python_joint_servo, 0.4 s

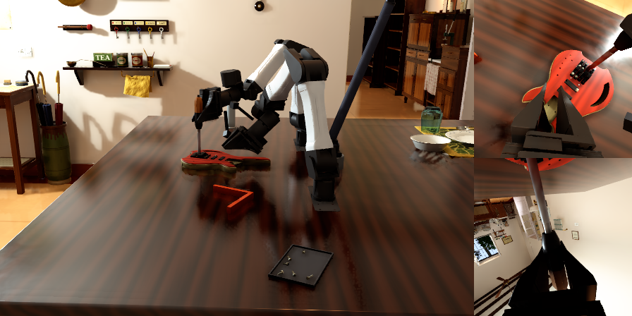R joints 28 5 131 -37 73 -2, 464 -28 915, 69 70 -14, -71 70 0, 27. L joints 64 19 112 38 137 -106, 360 33 843, 71 21 -68, 26 -97 -2, 24. Camera 263 1599 1262, 4 -96 -28, -100 -4 1
right.servo_j([0.494, 0.084, 2.284, -0.647, 1.276, -0.040])
right.gripper.move(0.027)
left.servo_j([1.118, 0.333, 1.958, 0.670, 2.383, -1.851])
left.gripper.move(0.024)

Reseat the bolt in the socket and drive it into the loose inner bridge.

right.gripper.move(0.017)
